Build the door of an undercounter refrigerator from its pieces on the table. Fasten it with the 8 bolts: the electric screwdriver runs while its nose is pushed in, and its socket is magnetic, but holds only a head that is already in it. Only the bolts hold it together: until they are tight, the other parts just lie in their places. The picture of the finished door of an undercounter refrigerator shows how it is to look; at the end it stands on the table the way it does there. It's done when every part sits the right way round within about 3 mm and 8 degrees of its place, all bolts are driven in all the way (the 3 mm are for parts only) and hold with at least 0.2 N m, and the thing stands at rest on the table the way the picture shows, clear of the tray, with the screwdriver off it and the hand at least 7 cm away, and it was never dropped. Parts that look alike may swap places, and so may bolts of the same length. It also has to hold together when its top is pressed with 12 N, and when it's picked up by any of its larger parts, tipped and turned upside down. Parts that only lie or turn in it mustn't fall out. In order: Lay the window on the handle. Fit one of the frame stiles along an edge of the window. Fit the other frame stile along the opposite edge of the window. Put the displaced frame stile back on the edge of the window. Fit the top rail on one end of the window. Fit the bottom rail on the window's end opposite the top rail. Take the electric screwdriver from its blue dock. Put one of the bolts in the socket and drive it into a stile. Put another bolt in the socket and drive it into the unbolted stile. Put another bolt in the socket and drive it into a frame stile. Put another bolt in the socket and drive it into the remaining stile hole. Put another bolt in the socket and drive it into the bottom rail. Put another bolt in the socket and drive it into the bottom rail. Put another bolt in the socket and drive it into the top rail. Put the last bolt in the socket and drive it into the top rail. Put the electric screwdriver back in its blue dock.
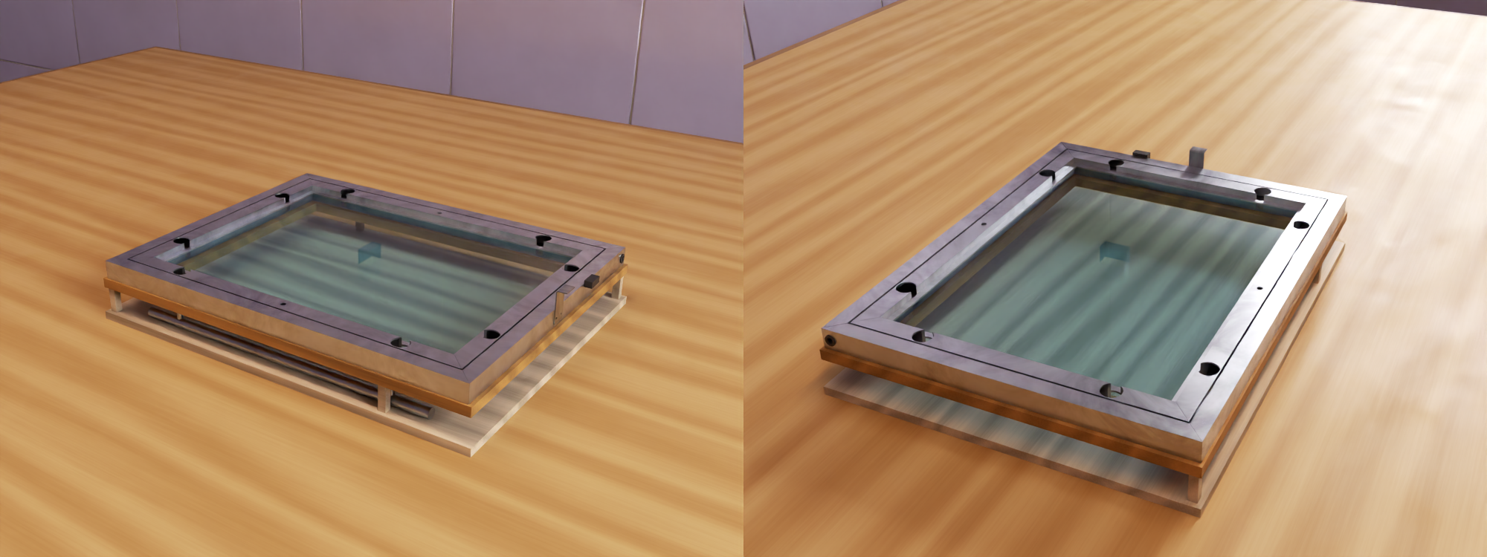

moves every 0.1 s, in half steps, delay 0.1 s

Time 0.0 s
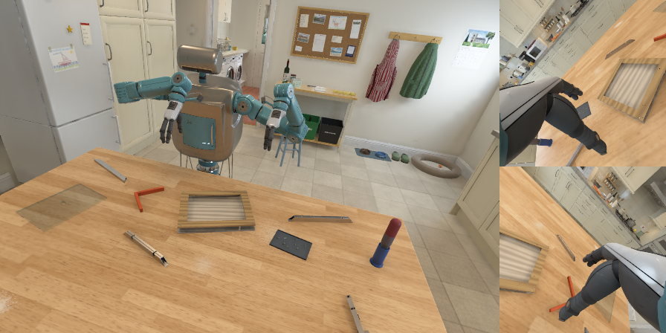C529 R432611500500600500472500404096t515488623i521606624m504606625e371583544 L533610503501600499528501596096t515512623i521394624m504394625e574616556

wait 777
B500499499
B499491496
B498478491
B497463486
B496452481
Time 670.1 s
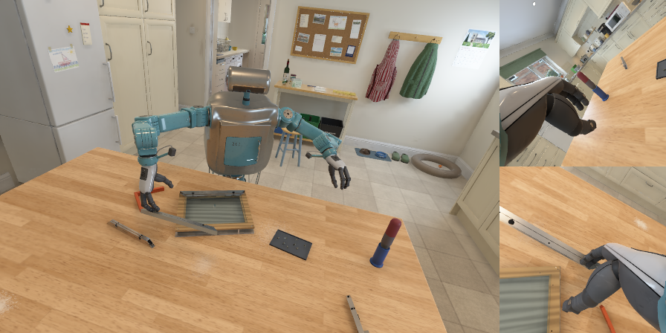C529 R439645442540584536462551423083t515499624i524595626m507600625e402607510 L615646482526585454469553579032t515476624i524430625m507429625e632640583

R573490533506496494500 L515480471464490491500
R573492531504496494500 L509480474464492491500
R569492529504496494500 L503480476464496491500
R569490529506496494500m499500500e514492491 L495480480464500491500
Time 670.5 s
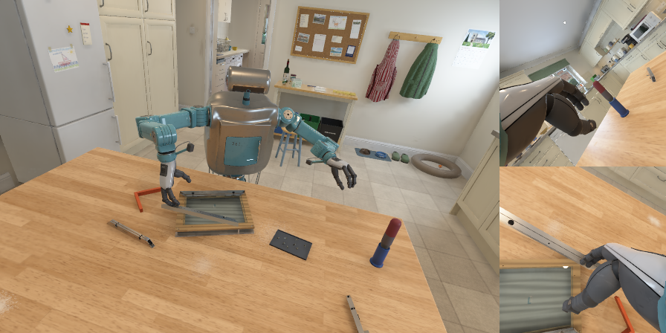C529 R454643449542581540466555424083t515499624i524595626m507600625e405607509 L618641475535569436469573561032t515476624i524430625m507429625e629647582

R573490531506496494500 L487480483466504491500
R573490531506498494500 L479482487466508491500
R571488533504498494500m501500500 L470480491466512489500
R569490535504496494500 L464482493469516487500e482526507
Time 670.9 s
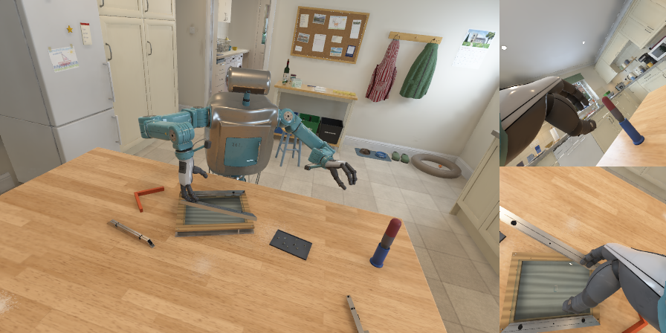C529 R470640456544578545469560426084t515499624i524595626m505601625e409606506 L614636470536548420476588542032t515476624i524430625m507429625e625654583

R569492533504496494500m502499500 L460482492469518487500
R571492529506496494500 L454486496470520489500
R571490529506496494500 L452492502472522489500
R571488529504496494500 L448496506477524487500e483524513
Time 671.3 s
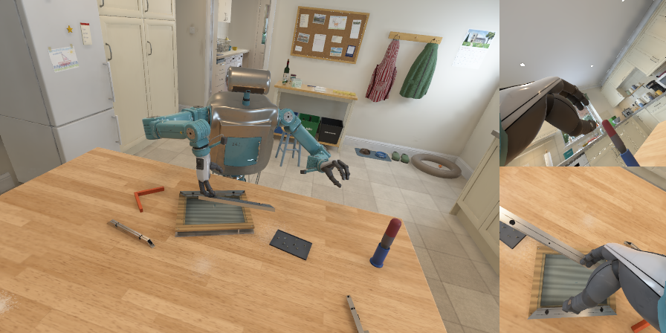C529 R485638463545574549474564427084t515499624i524595626m507601625e416605503 L605632469527526407489596524032t515476624i524430625m507429625e620661584

R571488531504498494500 L444500510479528487500
R573488531504498494500 L439508514483530487500
R573490531506496494500e541490488 L435516517485530485500e491512516
R571490533506496494500 L431518521487532485500
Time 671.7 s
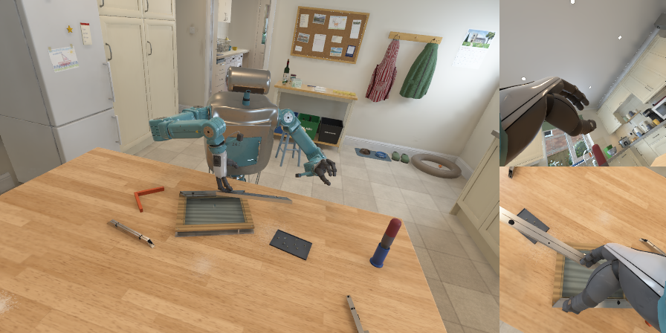C529 R500636469547571552478567429084t515499624i524595626m507601625e424604500 L592632471509511401502599511032t515476624i524430625m507429625e617665587

R569488535504498494500m500498500 L431518523489534486500
R569488533504498494500 L433518521489532486500
R569488531504496494500 L439514520491530488500
R565488529504496494500 L449514516492526490500
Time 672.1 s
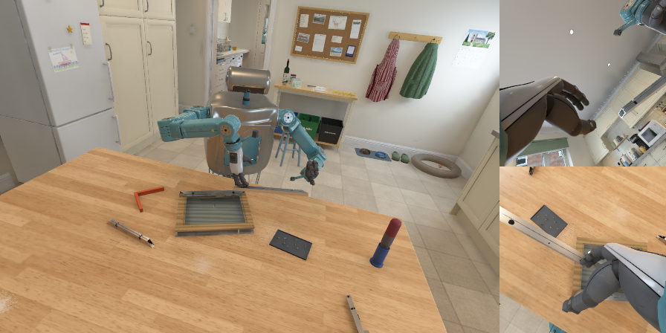C529 R517633478548567557483571432083t515499624i524595626m506600625e434603498 L575636476484502401515599500032t515476624i524430625m507429625e620661587

R559488526504498496500 L459512512492522492500
R551492522504498496500 L470508509494516494500
R543494518502498496500 L480504505496510496500
R531496513 L488502504498506496500
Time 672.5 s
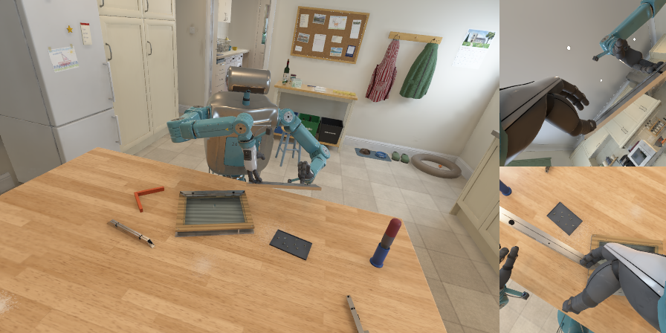C529 R528631483549564560486573433083t515499624i524595626m506600625e442603497 L568638478473499404519598493032t515476624i524430625m507429625e622658585

R520496507502500498500
R510498502m501500501
hold
Rm501500500
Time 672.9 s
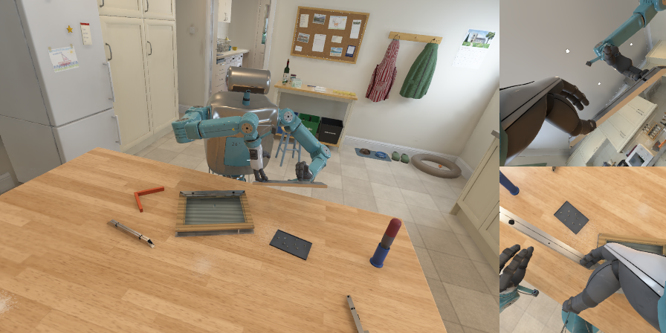C529 R531631484549563560486574434084t515499624i524595626m506601626e445603497 L567638478471499404520598493032t515476624i524430625m507429625e622658585

hold
hold
hold
hold
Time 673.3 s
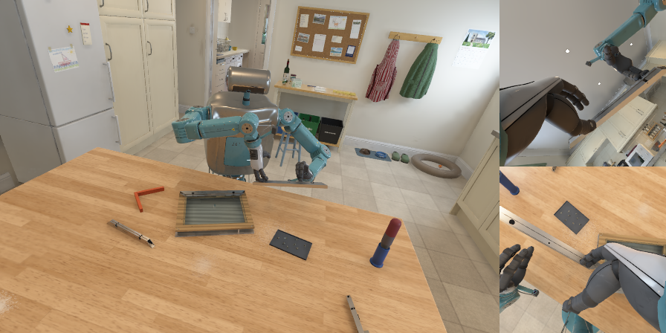C529 R531631484549563560486574434084t515499624i524595626m507601625e445603497 L567638478471499404520598493032t515476624i524430625m507429625e623658585

Rm500499500
hold
hold
Rm501498500
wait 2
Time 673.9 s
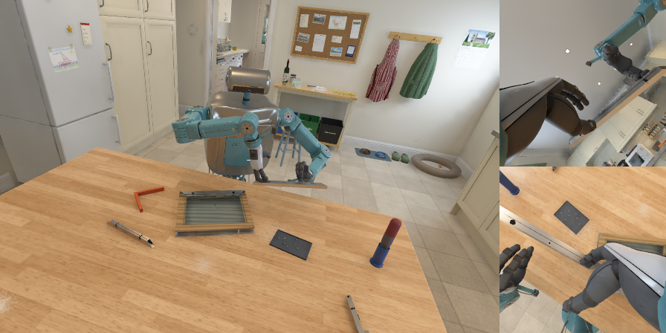C529 R531631484549563560486574434083t515499624i524595626m506600625e445603497 L567638478471499404520598493032t515476624i524430625m507429625e623658585

hold
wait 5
Rm500500499
hold
hold
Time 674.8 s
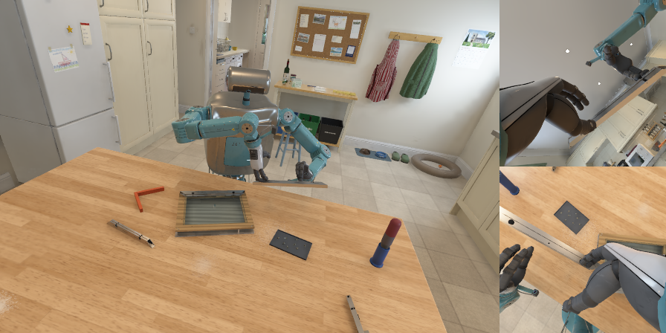C529 R531631484549563560486574434083t515499624i524595626m506600625e445603497 L567638478471499404520598493032t515476624i524430625m507429625e623658585

hold
hold
Rm501499501
hold
hold
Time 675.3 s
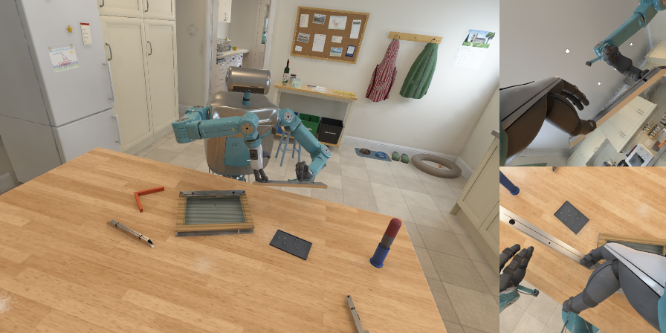C529 R531631484549563560486574434084t515499624i524595626m506601625e445603497 L567638478471499404520598493032t515476624i524430625m507429625e623658585

hold
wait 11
Rm500498500
hold
hold
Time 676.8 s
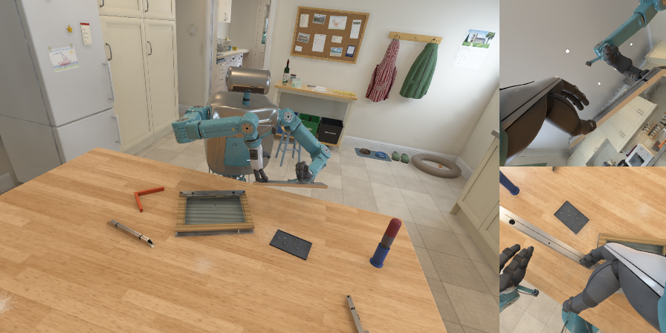C529 R531631484549563560486574434083t515499624i524595626m506600625e445603497 L567638478471499404520598493032t515476624i524430625m507429625e623658585

hold
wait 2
Rm501500500
hold
Rm501500499
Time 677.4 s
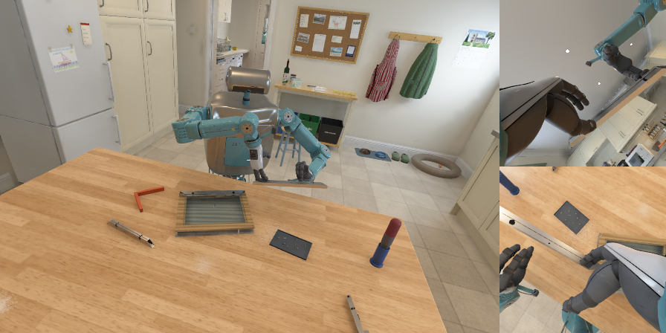C529 R531631484549563560486574434083t515499624i524595626m506600625e445603497 L567638478471499404520598493032t515476624i524430625m507429625e623658585

hold
hold
hold
hold
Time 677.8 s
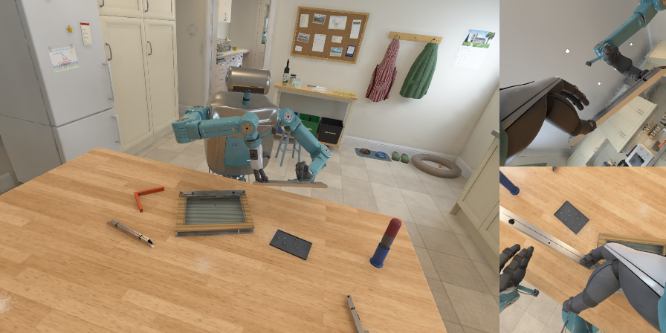C529 R531631484549563560486574434083t515499624i524595626m506600625e445603497 L567638478471499404520598493032t515476624i524430625m507429625e623658585

hold
Rm501499501
hold
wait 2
Rm500499500
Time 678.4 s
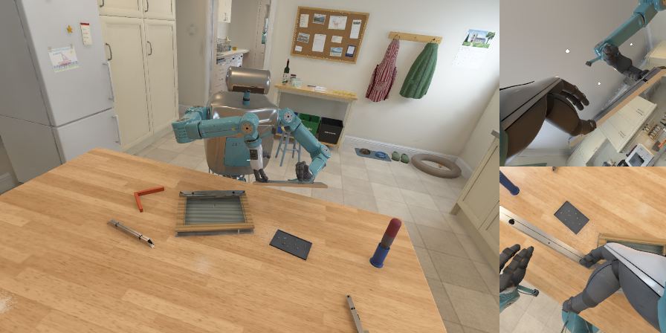C529 R531631484549563560486574434083t515499624i524595626m507600625e445603497 L567638478471499404520598493032t515476624i524430625m507429625e623658585

L500500496
L498500490500500502500
L495500478498498502500
L493500470
L493500466498498502500
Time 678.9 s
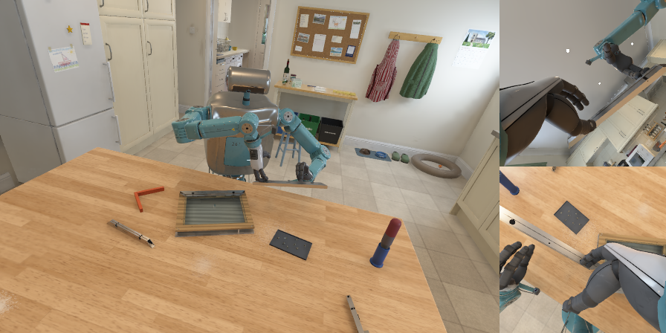C529 R531631484549563560486574434083t515499624i524595626m506600625e445603497 L566638475472498404520598492032t515476624i524430625m507429625e620659581

L493500468498498502500
L493500474498498502500
L495498482
L496500488
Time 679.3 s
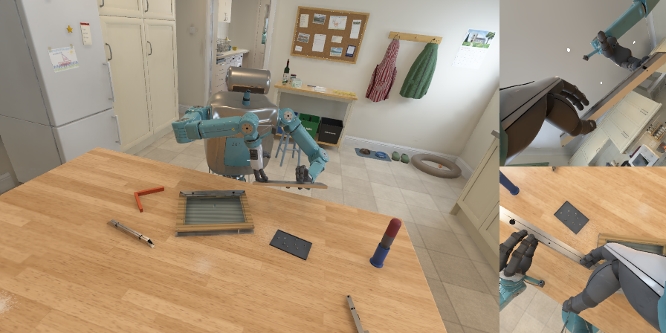C529 R531631484549563560486574434083t515499624i524595626m506600625e445603497 L565638468473496404518598491032t515476624i524430625m507429625e617661576

hold
hold
Lt500497500i500501500m500502500
L500500500t500495500i500504500m500504500
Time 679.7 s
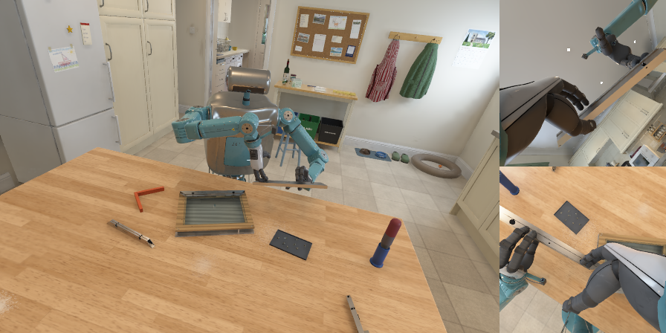C529 R531631484549563560486574434083t515499624i524595626m506600625e445603497 L565638467473496404518598491032t515476624i524430625m507430625e617661575

Lt500495500m500504500
Lt500495500i500504500m500504500
Lt500496500i500504500m500504500
Lt500496500i500504500m500504500
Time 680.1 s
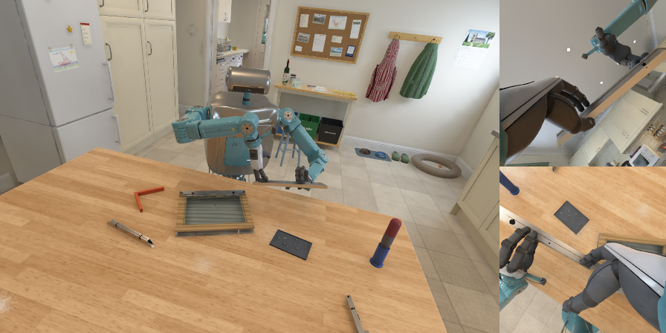C529 R531631484549563560486574434083t515499624i524595626m506600625e445603497 L565638467473496404518598491021t516470624i524434625m507435625e617661575

Lt499496500i500504500m500504500
Lt499496500i500504500m500504500
Lt500496500i500504500m500504500
Lt500495500i500504500m500505500
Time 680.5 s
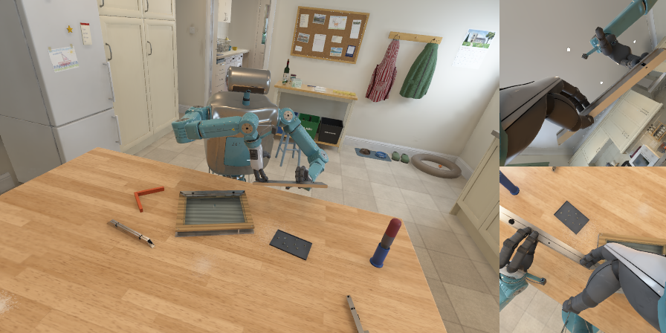C529 R531631484549563560486574434083t515499624i524595626m506600625e445603497 L565638467473496404518598491012t515466625i524439625m507439625e617661575

Lt500500499i500505500m499500500
Rm501499499 Lt501492498i499502499m499502499
Lt502484495i499505498m499506497
Lt502477491i498508496m500509495
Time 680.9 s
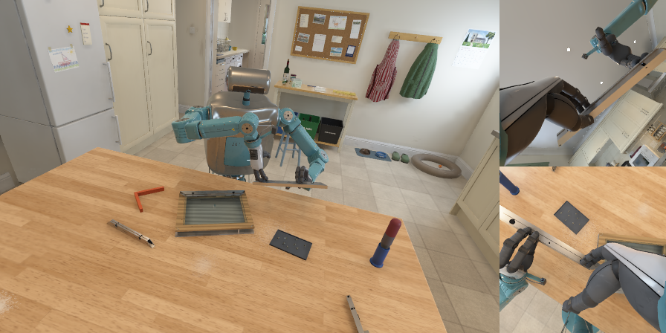C529 R531631484549563560486574434083t515499624i524595626m506600625e445603497 L565638467473496404518598491010t515465624i524440625m506440625e617661575

Rm501500500 Lt502480492i498510496
Lt502480492i498511496m500511495
hold
Lm499510496
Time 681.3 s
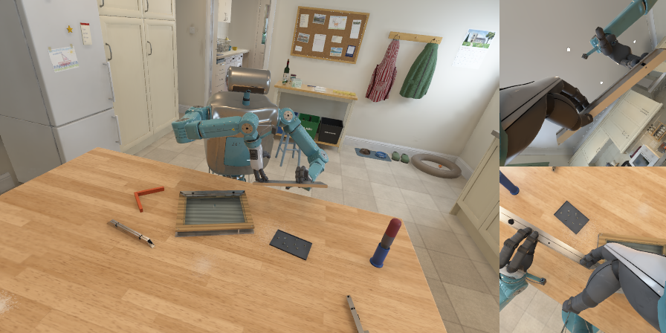C529 R531631484549563560486574434083t515499624i524595626m507600625e445603497 L565638467473496404518598491008t515464624i524440625m507440625e617661575

hold
Rm501499501
hold
hold
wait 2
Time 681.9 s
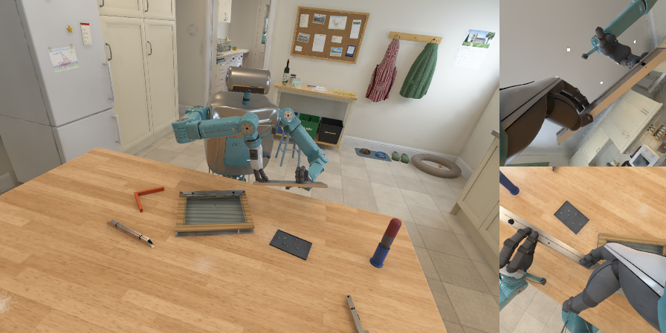C529 R531631484549563560486574434083t515499624i524595626m507600626e445603497 L565638467473496404518598491008t515464624i524440625m507440625e617661575

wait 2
R498500502498500498500
R498500502498498496500m500501500
R496500500498498492500
R494500500496500490500
R492502502496500488500e468506501
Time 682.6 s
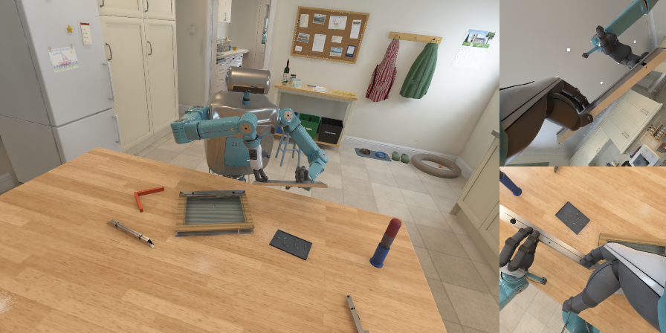C529 R530631484551561560490574433083t515499624i524595626m506601626e442604497 L565638467473496404518598491008t515464624i524440625m507440625e617661575

R492500502495500486500
R492500500495500484500
R492500502497500484500
R492502502497500486500m501499499
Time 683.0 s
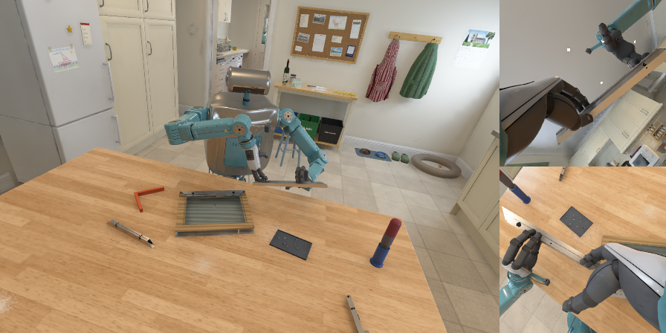C529 R529631484557558558497572431084t515499624i524595626m506601626e435607497 L565638467473496404518598491008t515464624i524441625m507440625e617661575

R492504502497500486500
R492502502495500486500m501498499
R492500504495500486500
R492500504497500484500
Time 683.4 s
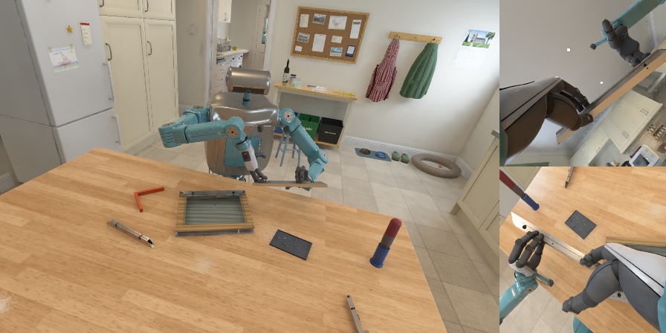C529 R528631485564553556506569428084t515499624i524595626m506601625e429610498 L564638467473496404519598491008t515464624i524440625m507440625e617661575

R492502502497500484500m501497501
R492504500495500486500
R492502502495500486500
R492502502497500484500m502497500
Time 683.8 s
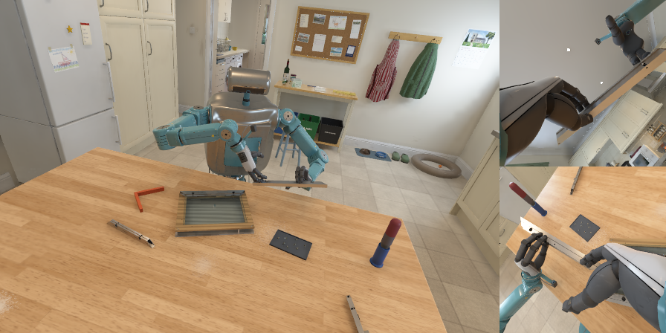C529 R526631485568548555512567426083t515499624i524595626m506601625e423614500 L565638467473496404519598491008t515464624i524440625m507440625e617661575

R492504502497500484500
R494504502495498486500m501498500
R494504502495498486500m499500500
R494504502497500486500m499499500
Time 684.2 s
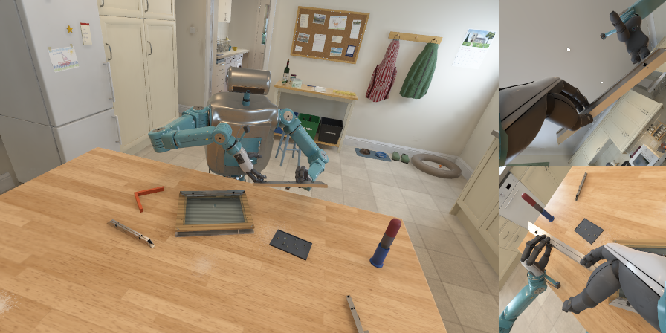C529 R525632485573542554520562424082t515499624i524595626m508598625e418618502 L565638467473496404519598491008t515464624i524441625m507440625e617661575

R494506502498500490500m499498500
R496504502498500492500m500496500
R498502500
Rm500498500
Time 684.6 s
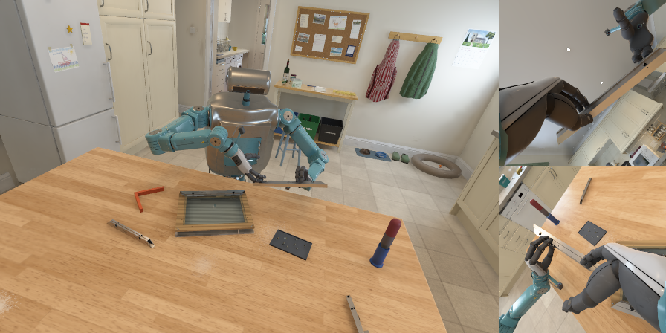C529 R524632486576538553524559423081t515499624i524595626m507595625e415621503 L565638467473496404519598491008t515464624i524441625m507440625e617661575

hold
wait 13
Lm499511496
hold
hold
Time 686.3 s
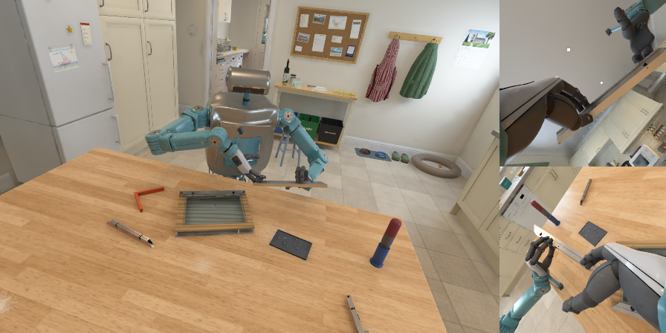C529 R524632485576538553524559423080t515499624i524595626m507594625e415621503 L565638467473496404519598491008t515464624i524441625m506440625e617661575

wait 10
Lm499511495
hold
hold
hold
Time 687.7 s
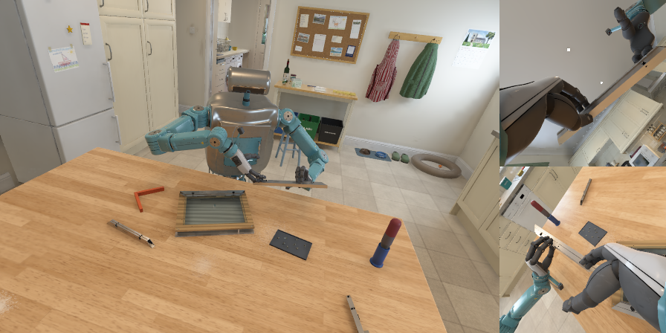C529 R524632485576538553524559423080t515499624i524595626m507594625e415621503 L565638467473496404519598491008t515464624i524441625m506440625e617661575

Li499510497
Lt503481493
hold
hold
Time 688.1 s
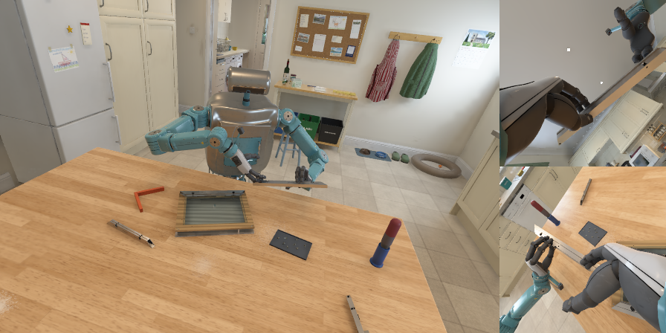C529 R524632485576538553524559423080t515499624i524595626m507594625e415621503 L565638467473496404519598491008t515464624i525441625m506441625e617661575

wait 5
Lt502480493
hold
Lm500510495
hold
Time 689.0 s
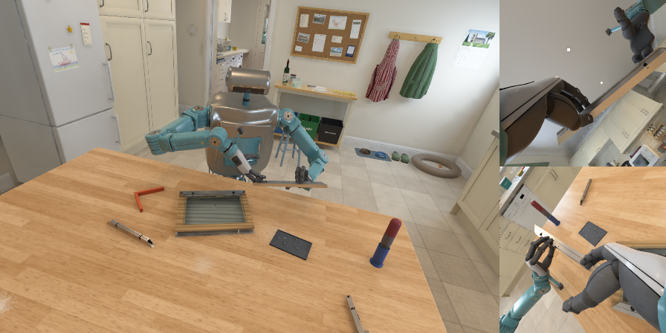C529 R524632485576538553524559423080t515499624i524595626m507594625e415621503 L565638467473496404519598491008t515465624i525441625m506441625e617661575

hold
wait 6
Lt503479492
R500498500
R500494500
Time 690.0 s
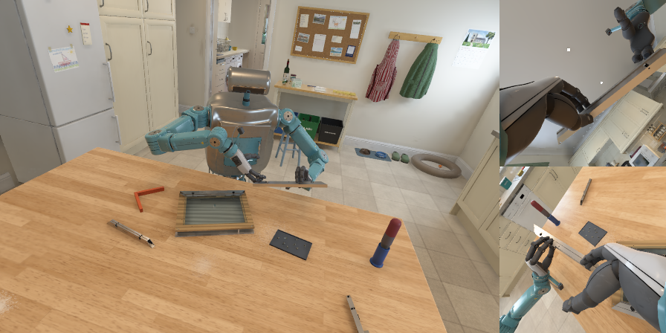C529 R524632485576538553524559423080t515499624i524595626m507594625e415621503 L565638467473496404519598491008t515465624i525442625m507441625e617661575

R498486500502500502500
R498476500502500506500
R498466500503500514500
R500458500505500520500
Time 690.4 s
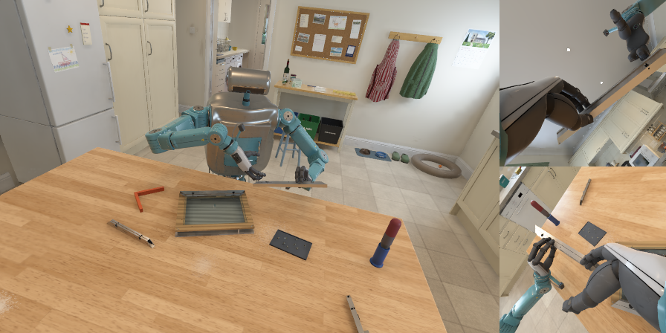C529 R524628485574541554521562424080t515499624i524595626m507594625e417617502 L565638467473496404519598491008t515465624i525442625m507441625e617661575

R502456500507500522500
R502458500507500522500
R500468500505498518500
R500478500502498512500
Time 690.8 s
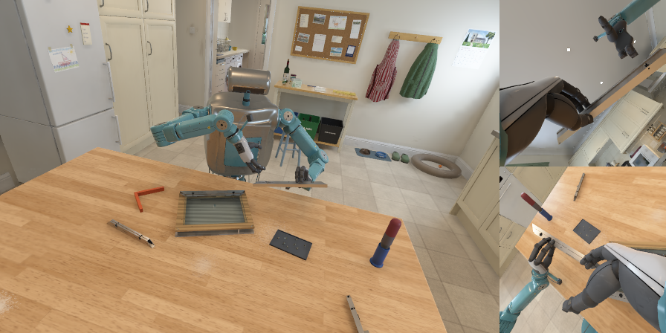C529 R524620486567549556512568428080t515499624i524595626m507594625e424608499 L565638467473496404519598491008t515465624i525442625m507441625e617661575

R498490500500500506500
hold
R500498502
hold
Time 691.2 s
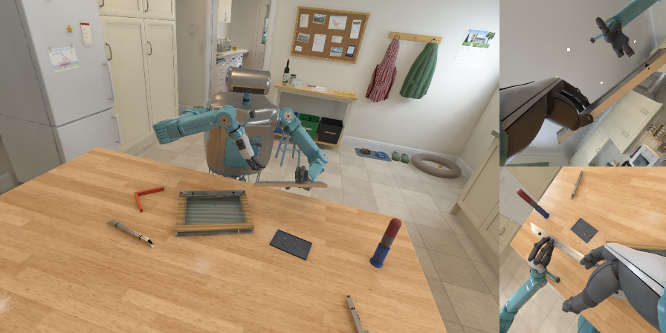C529 R523618486566550556510568428080t515499624i524595626m507594625e425606499 L565638467473496404519598491008t515465624i525442625m507441625e617661575

hold
Lt504479492
hold
hold
Li497509496
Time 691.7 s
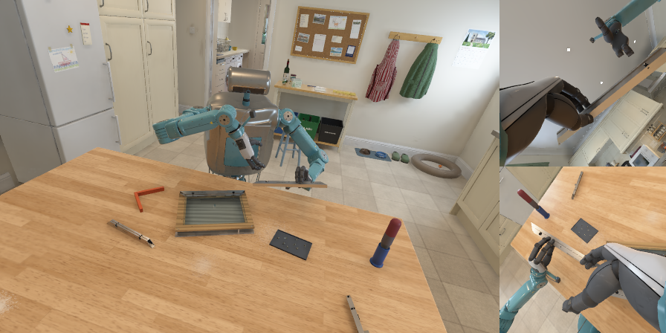C529 R523618486566550556510568427080t515499624i524595626m507594625e425606499 L565638467473496404519598491008t516465624i525441625m507441625e617661575

hold
hold
hold
hold
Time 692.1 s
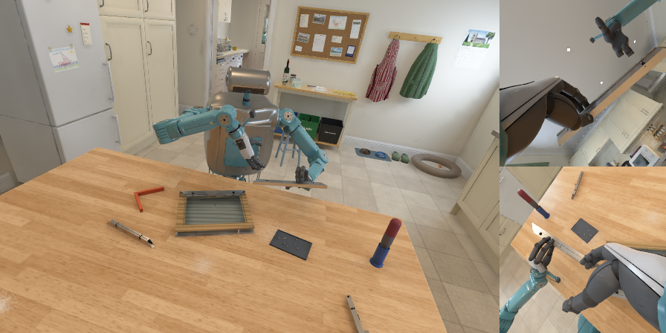C529 R523618486566550556510568427080t515499624i524595626m507594625e425606499 L565638467473496404519598491008t516465624i523441625m507441625e617661575

hold
hold
Lt502480493
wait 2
Lt503479492
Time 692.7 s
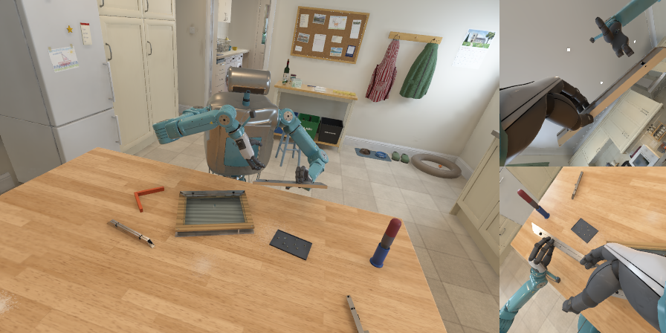C529 R523618486566550556510568427080t515499624i524595626m507594625e425606499 L565638467473496404519598491008t515465624i523441625m507441625e617661575

hold
hold
hold
Lt502480492
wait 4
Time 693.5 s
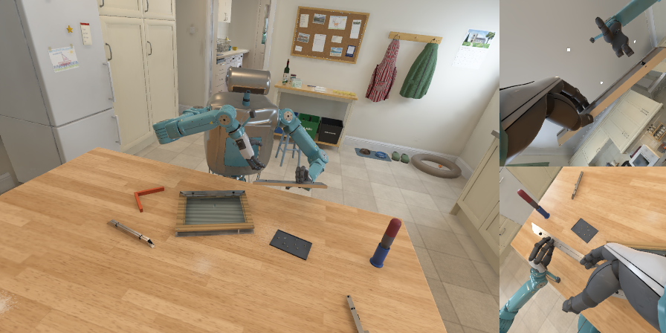C529 R523618486566550556510568427080t515499624i524595626m507594625e425606499 L565638467473496404519598491008t515465624i523441625m507441625e617661575

hold
hold
hold
Li499509497
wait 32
Lt501480493
hold
hold
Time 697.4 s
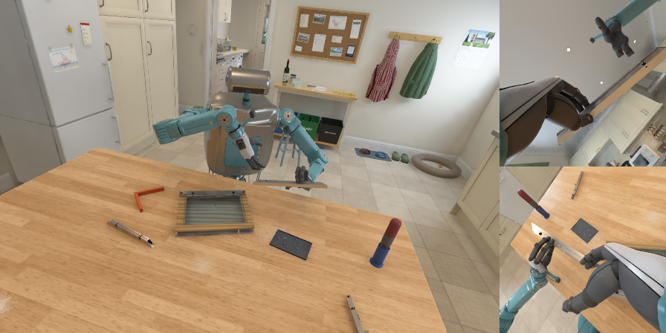C529 R523618486566550556510568427080t515499624i524595626m507594625e425606499 L565638467473496404519598491008t515464624i524441625m507441625e617661575

hold
hold
Lt502479492
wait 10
Lt503479492
hold
hold
hold
